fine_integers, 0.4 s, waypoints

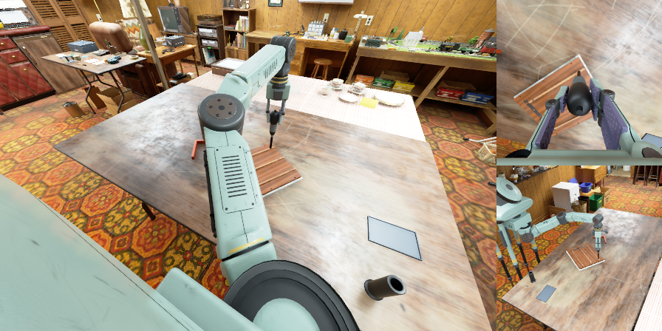R 833 237 957, 0 -1 -100, 42 -91 1, 36. Base. Head 28 47. Camera 226 38 1337, 60 32 -73, 47 -88 0
83306,23687,95689,30620,6666,13,3566,0,0,0,4919,8221

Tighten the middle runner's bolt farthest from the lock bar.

83306,23687,96489,30745,6690,-50,0,0,10,-1,4935,8217
